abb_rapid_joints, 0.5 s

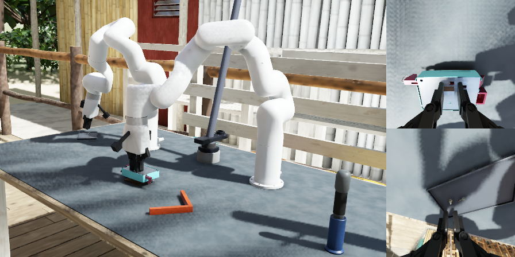R joints 4 28 -80 147 71 32 106, 124 -735 54, 12 -23 -97, 88 48 0, 9. L joints 85 21 -42 124 21 42 30, 409 -3 73, 0 0 -100, 3 -100 0, 24. Camera 1287 1016 518, -74 -64 -22, -66 75 4
T_ROB_R: MoveAbsJ [3.9,28.2,-80.5,146.7,71.3,32.2,106.0], vmax, fine, tool0;
T_ROB_R: g_MoveTo 9.0;
T_ROB_L: MoveAbsJ [84.8,20.9,-42.1,124.5,21.5,41.5,30.3], vmax, fine, tool0;
T_ROB_L: g_MoveTo 24.5;

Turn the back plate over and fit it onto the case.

T_ROB_R: MoveAbsJ [3.9,28.1,-80.5,146.7,71.4,32.1,105.9], vmax, fine, tool0;
T_ROB_R: g_MoveTo 9.5;
T_ROB_L: MoveAbsJ [84.7,21.2,-42.0,124.8,21.7,41.3,30.1], vmax, fine, tool0;
T_ROB_L: g_MoveTo 24.3;
